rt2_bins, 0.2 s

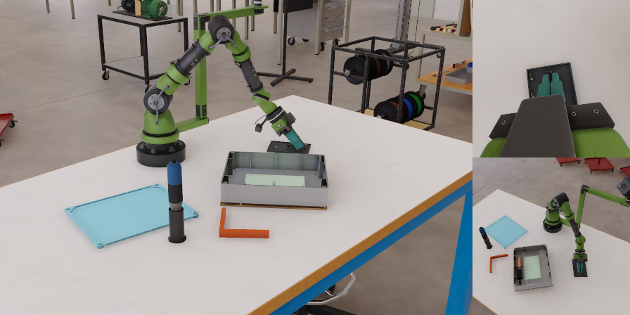R 288 398 21, 54 35 -77, 55 -84 0, 6. Camera 1523 -1155 803, -65 65 -39, 71 71 0

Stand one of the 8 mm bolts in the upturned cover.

0 128 128 130 128 128 128 237
